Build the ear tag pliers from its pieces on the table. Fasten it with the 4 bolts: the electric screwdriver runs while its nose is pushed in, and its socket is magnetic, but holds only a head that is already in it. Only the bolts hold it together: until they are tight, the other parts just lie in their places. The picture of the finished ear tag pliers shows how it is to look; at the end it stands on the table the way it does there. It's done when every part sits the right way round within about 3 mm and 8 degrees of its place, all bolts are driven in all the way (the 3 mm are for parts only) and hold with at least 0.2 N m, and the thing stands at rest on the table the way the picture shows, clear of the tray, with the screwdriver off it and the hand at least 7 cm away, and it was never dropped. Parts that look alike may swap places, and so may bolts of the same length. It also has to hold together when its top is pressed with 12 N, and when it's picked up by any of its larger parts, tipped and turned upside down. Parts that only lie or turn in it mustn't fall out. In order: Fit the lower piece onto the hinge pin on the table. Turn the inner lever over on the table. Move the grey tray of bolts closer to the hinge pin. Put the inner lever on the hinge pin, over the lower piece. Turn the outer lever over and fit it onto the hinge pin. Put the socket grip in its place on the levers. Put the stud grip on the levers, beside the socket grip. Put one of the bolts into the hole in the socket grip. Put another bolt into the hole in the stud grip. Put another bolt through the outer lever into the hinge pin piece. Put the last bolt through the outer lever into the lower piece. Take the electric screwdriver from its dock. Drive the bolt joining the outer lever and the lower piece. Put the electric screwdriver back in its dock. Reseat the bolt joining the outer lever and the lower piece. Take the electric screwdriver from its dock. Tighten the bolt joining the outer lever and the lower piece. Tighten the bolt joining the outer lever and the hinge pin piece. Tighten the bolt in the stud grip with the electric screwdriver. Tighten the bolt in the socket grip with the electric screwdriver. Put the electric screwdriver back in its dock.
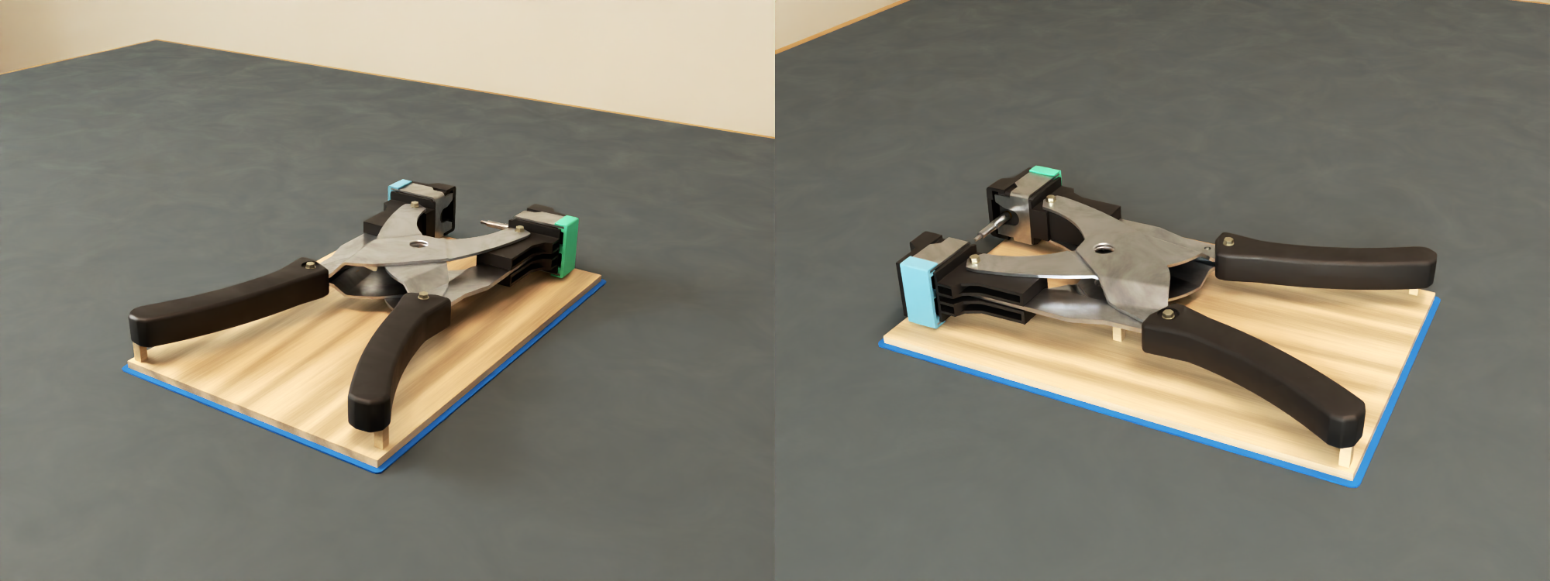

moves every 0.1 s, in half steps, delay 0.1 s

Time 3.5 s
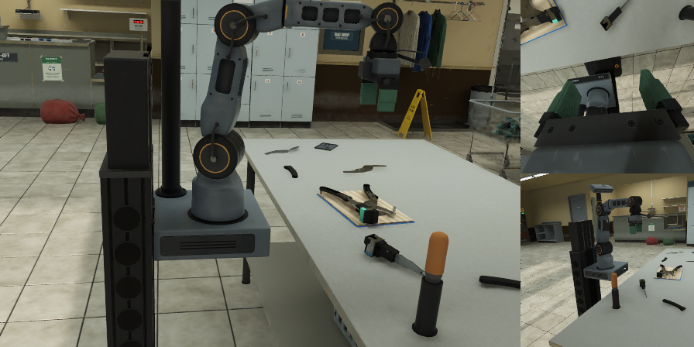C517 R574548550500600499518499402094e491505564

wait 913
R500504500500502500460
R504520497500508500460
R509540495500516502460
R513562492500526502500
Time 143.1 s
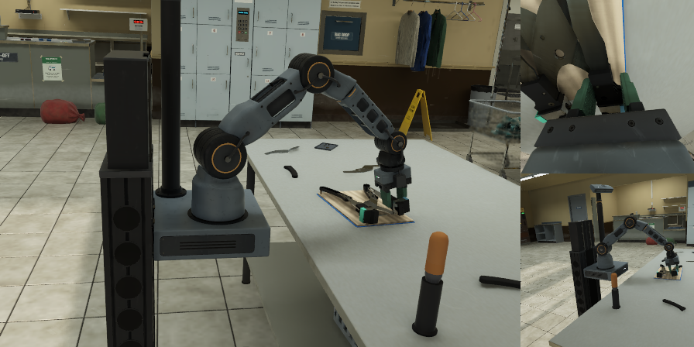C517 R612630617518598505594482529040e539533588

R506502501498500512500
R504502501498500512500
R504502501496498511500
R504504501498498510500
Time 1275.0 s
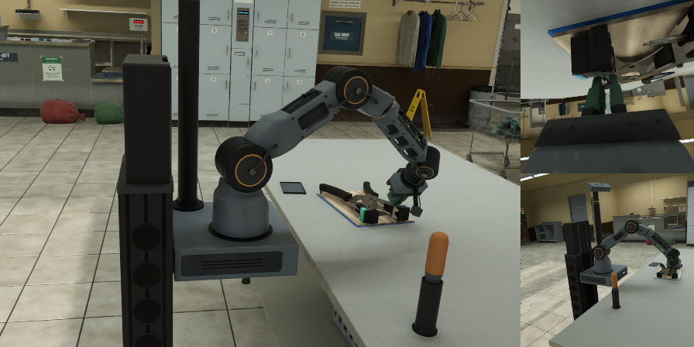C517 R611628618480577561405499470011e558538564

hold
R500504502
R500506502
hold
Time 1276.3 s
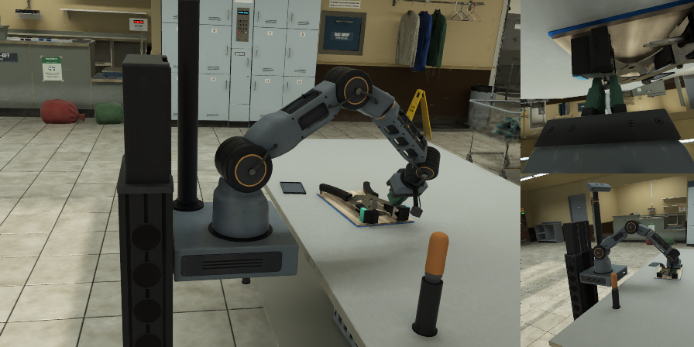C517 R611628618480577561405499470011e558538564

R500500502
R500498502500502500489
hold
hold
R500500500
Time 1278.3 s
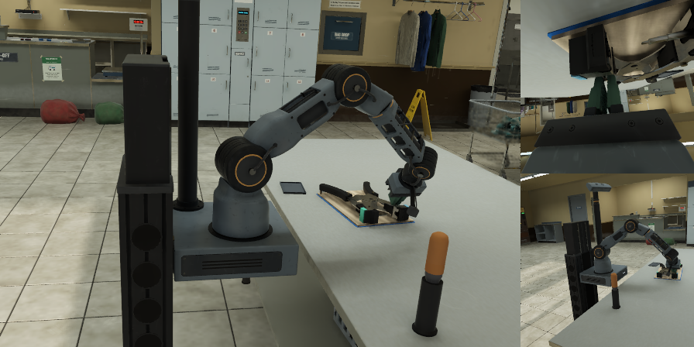C517 R611628618487576564402500480006e557536563

R506498499498540502500
R504498499498538500500
R502498500498512500500
R498498500500480500500
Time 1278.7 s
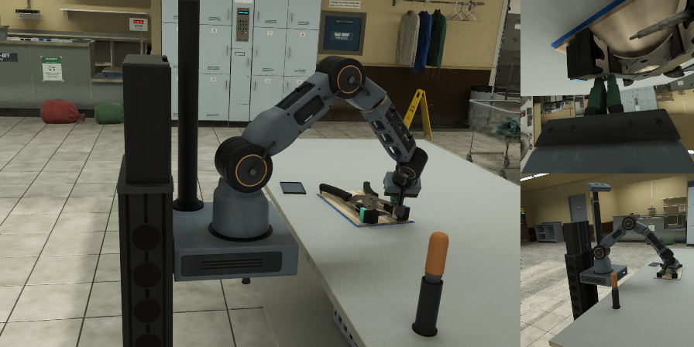C517 R612628618505576564400500509006e553531563

R500500500502500500500
hold
hold
hold
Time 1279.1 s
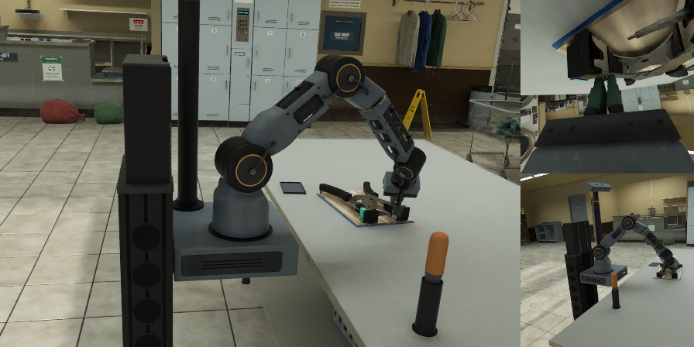C517 R612628618507576565400500510006e552531563

hold
hold
R503500504
hold
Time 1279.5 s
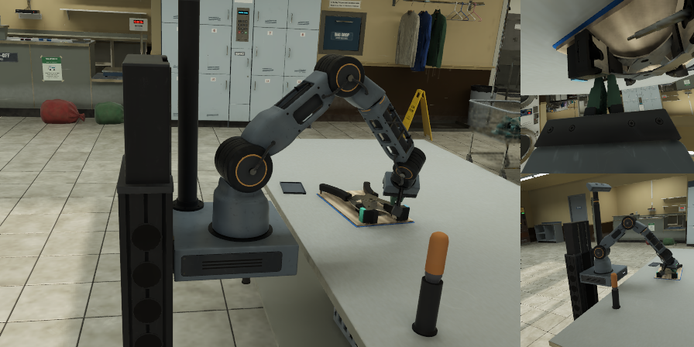C517 R612628617506576565400500510006e552531563

hold
hold
hold
hold
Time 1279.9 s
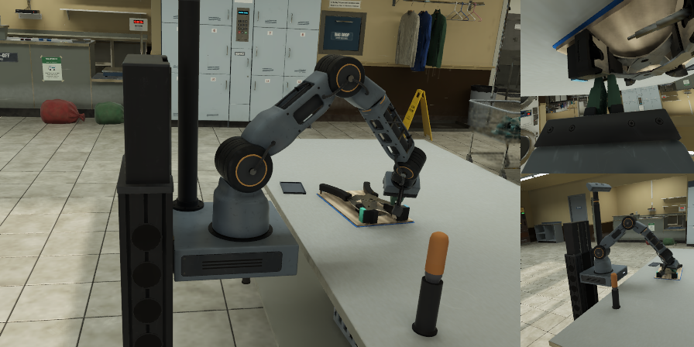C517 R612628617505576564400499509006e553531563

hold
hold
hold
hold
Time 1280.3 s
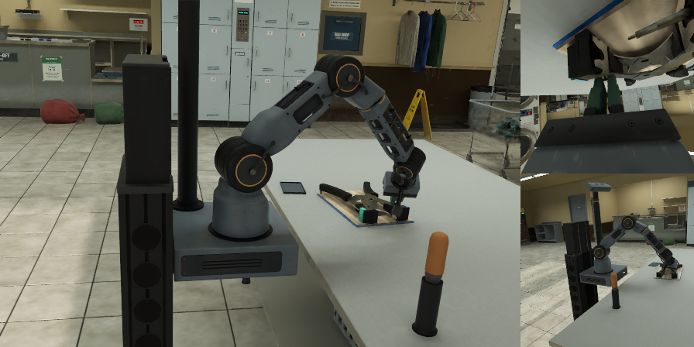C517 R612628617506576564400500510006e552531563

hold
hold
hold
hold
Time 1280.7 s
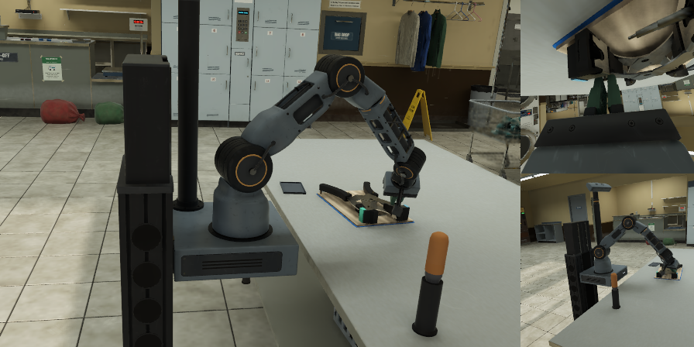C517 R612628618507576564400500510006e552531563

hold
hold
hold
hold
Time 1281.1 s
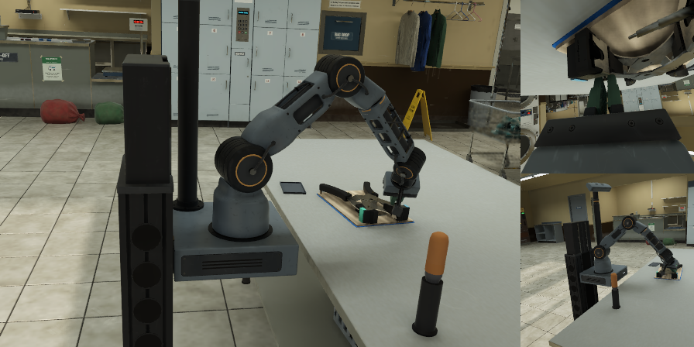C517 R612628618506576565400500510006e552531563

hold
hold
hold
hold
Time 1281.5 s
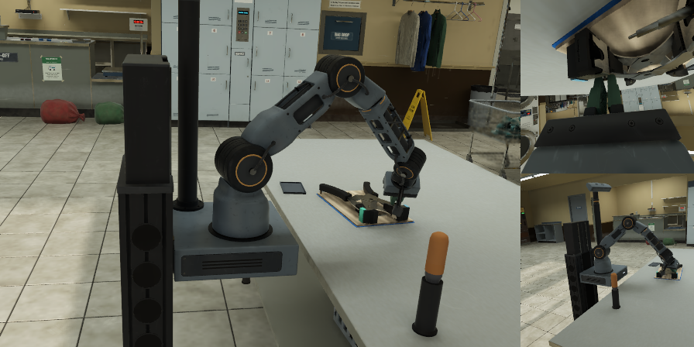C517 R612628618506576565400500509006e553531563

hold
hold
hold
hold
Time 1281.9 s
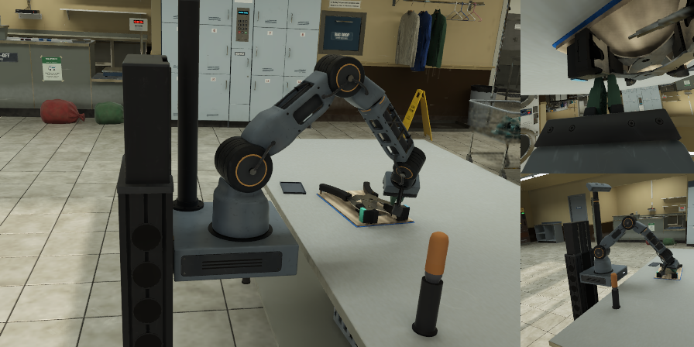C517 R612628618506576564400500510006e552531563

hold
hold
hold
hold
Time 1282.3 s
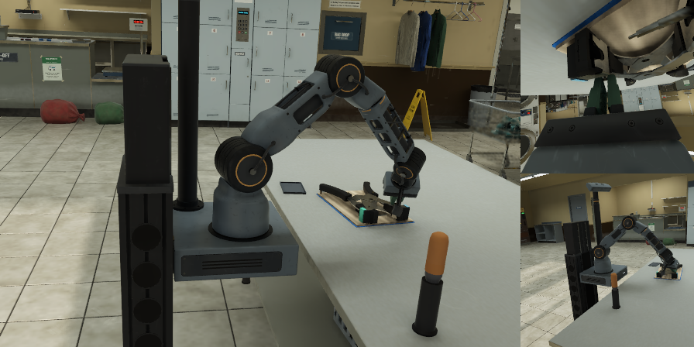C517 R612628618506576565400500509006e552531563

hold
hold
hold
hold
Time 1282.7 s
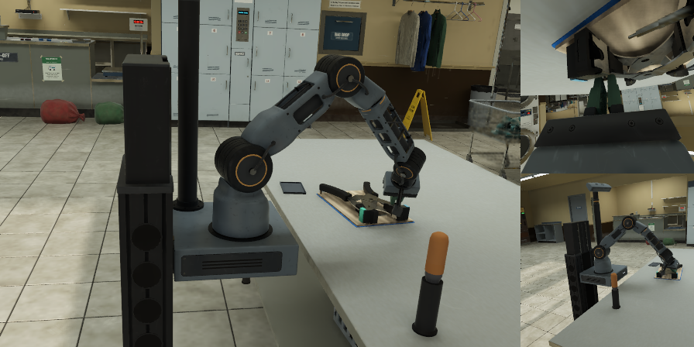C517 R612628618506576565400500509006e553531563

hold
hold
hold
hold
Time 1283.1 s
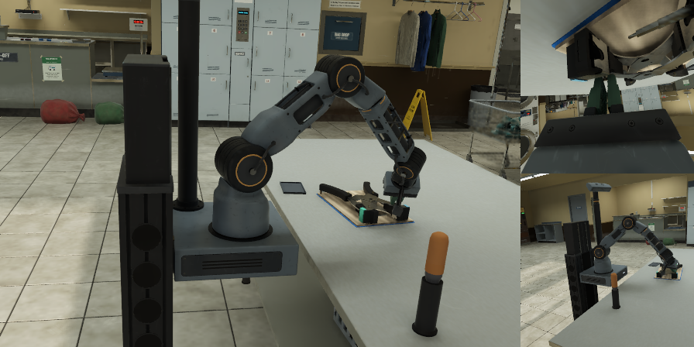C517 R612628618505576565400499509006e553531563

R500500500498500500500
hold
hold
hold
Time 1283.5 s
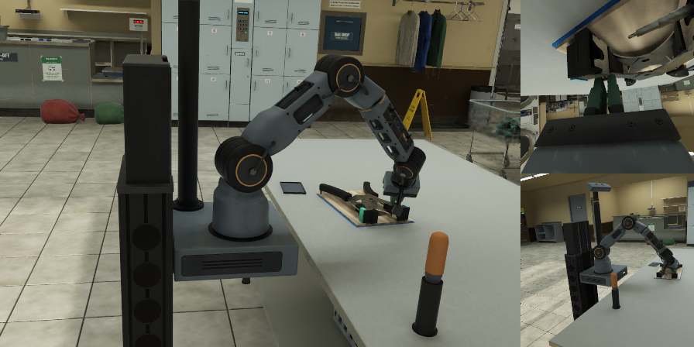C517 R612628618506576564400500510006e552531563

hold
hold
hold
hold
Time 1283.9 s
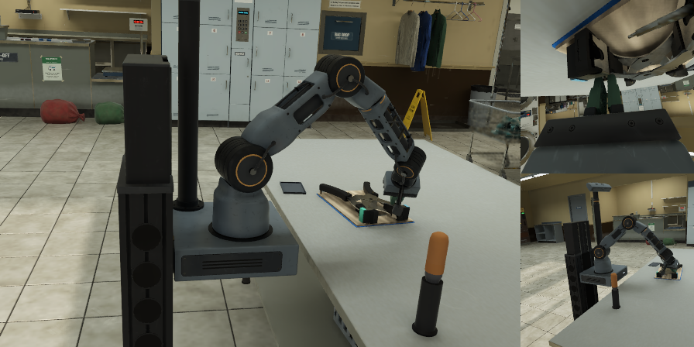C517 R612628618506577564400500509006e552531563

hold
hold
hold
hold
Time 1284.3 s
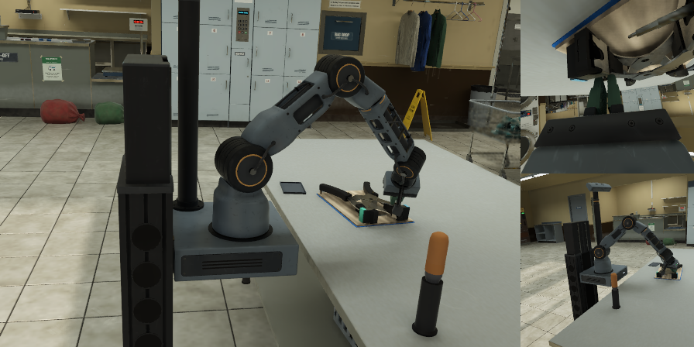C517 R612628618506577564400500509006e552531563

hold
hold
hold
hold
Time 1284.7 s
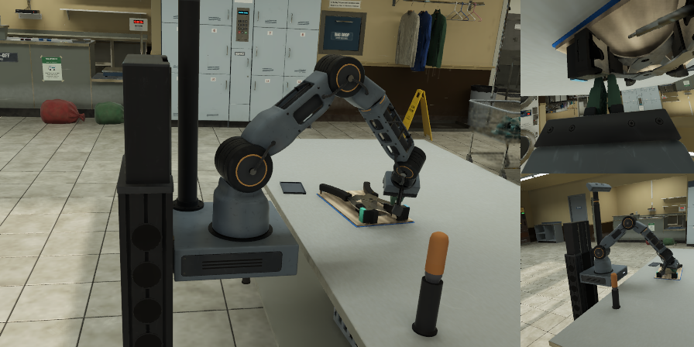C517 R612628618506577564400500509006e552531563

hold
hold
hold
hold
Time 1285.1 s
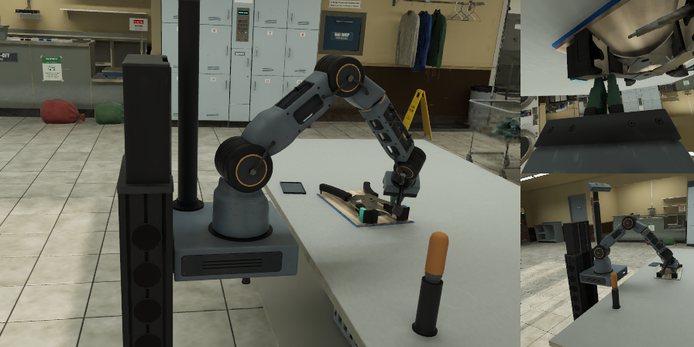C517 R612628618506577564400500509006e552531563

hold
hold
hold
hold
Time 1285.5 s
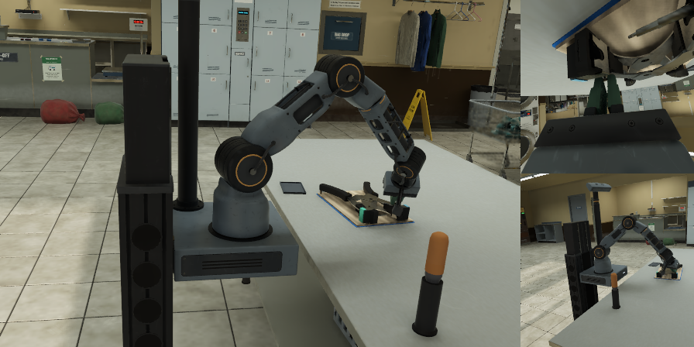C517 R612628618506577564400500509006e552531563

hold
hold
hold
hold
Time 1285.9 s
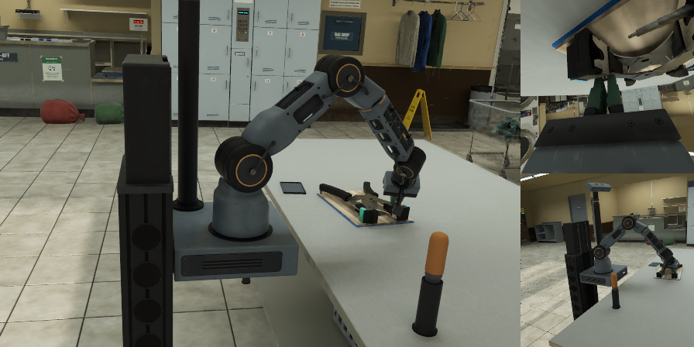C517 R612628618506577564400500509006e552531563

hold
hold
hold
hold
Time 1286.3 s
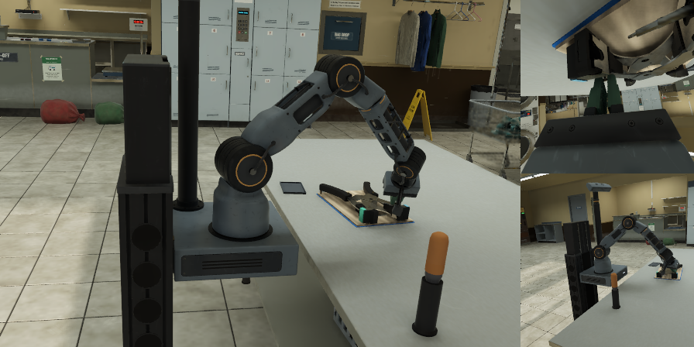C517 R612628618506577564400500509006e552531563

hold
hold
hold
hold
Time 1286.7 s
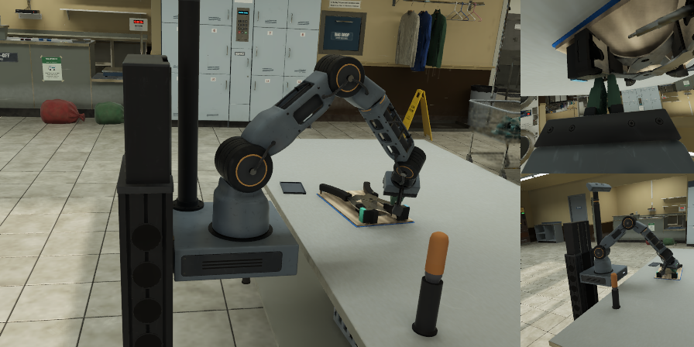C517 R612628618506577564400500509006e552531563

hold
hold
hold
R502500500
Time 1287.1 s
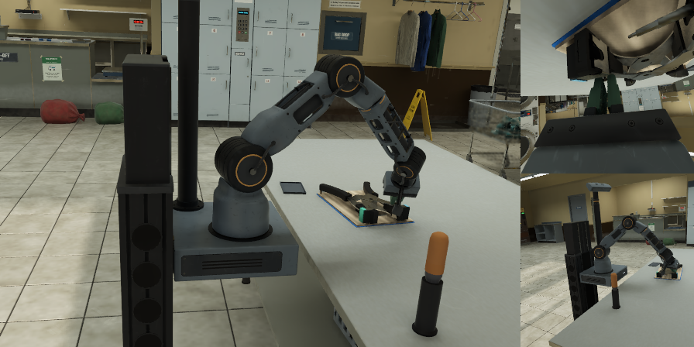C517 R612628618506577564400500509006e552531563

hold
hold
hold
hold
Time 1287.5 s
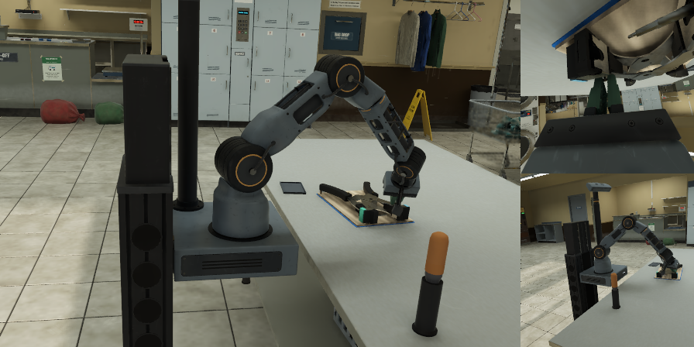C517 R612628618506577564400500509006e552531563

hold
hold
hold
hold
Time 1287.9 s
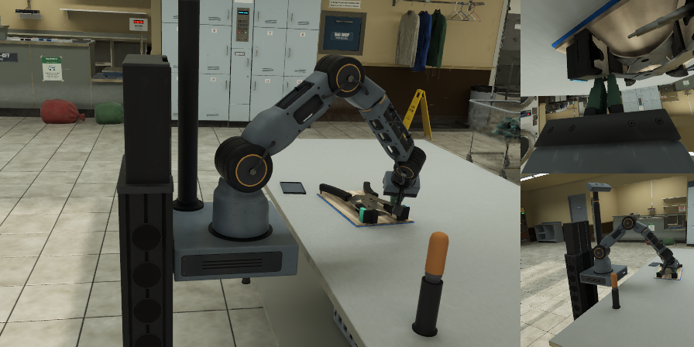C517 R612628618506577564400500509006e553531563

hold
hold
hold
hold
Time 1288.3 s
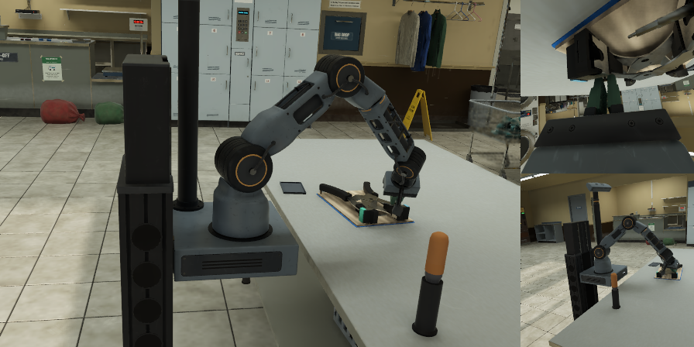C517 R612628618506577564400500509006e553531563

hold
hold
hold
hold
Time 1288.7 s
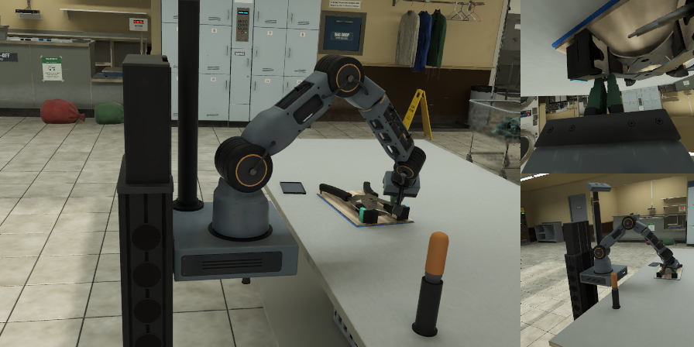C517 R612628618506577564400500509006e552531563

hold
hold
hold
hold
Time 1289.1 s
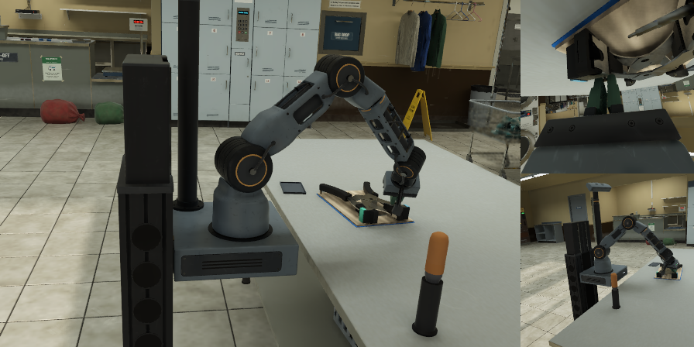C517 R612628618506577564400500509006e552531563

hold
hold
hold
hold
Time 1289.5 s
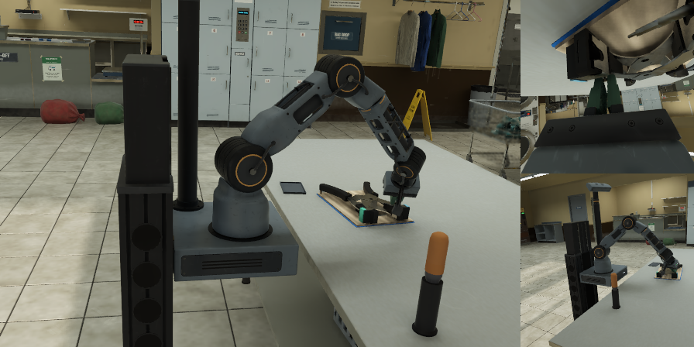C517 R612628618506577564400500509006e552531563

hold
hold
hold
hold
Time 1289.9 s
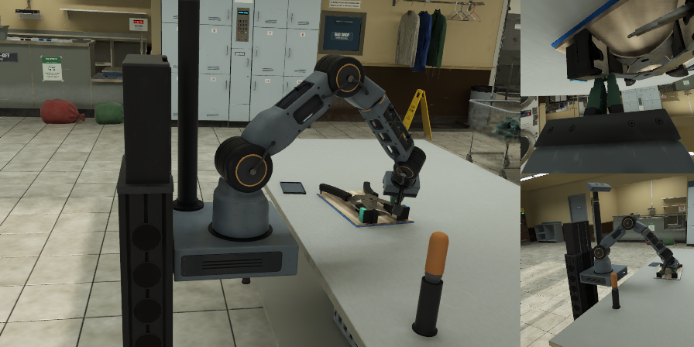C517 R612628618506577564400500509006e552531563

hold
hold
hold
hold
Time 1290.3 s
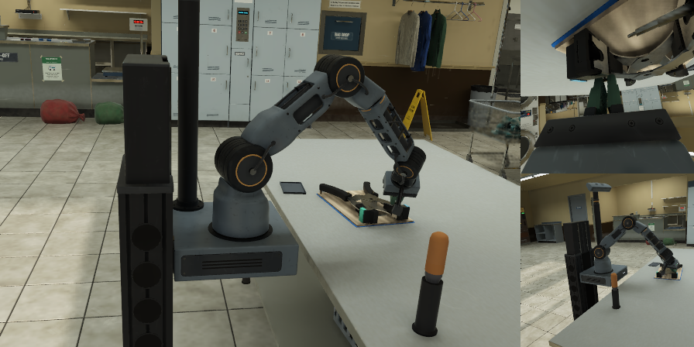C517 R612628618506577564400500509006e552531563

hold
hold
hold
hold
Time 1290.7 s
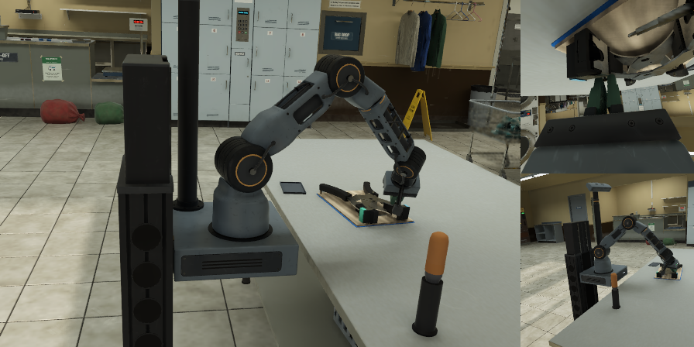C517 R612627618506577564400500509006e552531563

hold
hold
hold
hold
hold
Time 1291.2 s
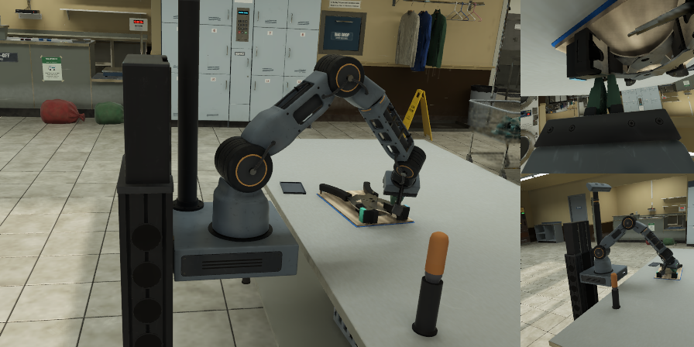C517 R612627618506577564400500509006e552531563

hold
hold
hold
hold
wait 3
